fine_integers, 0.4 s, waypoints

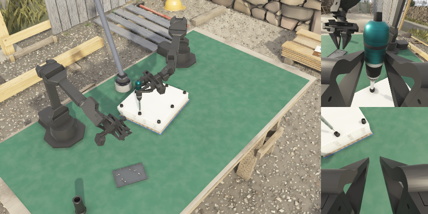R 407 -315 145, 12 64 -76, 97 -23 -4, 20. L 294 -141 230, -24 -94 -25, -97 24 0, 31. Camera 1256 -977 1271, -51 53 -67, 73 69 -1
40707,-31545,14499,-20353,-15840,-7153,2013,29378,-14064,22965,11826,-15152,9161,3095

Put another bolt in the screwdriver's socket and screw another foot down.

44993,-40927,10053,-23888,-16470,-2973,2013,29346,-14090,22818,11839,-15143,9155,2669
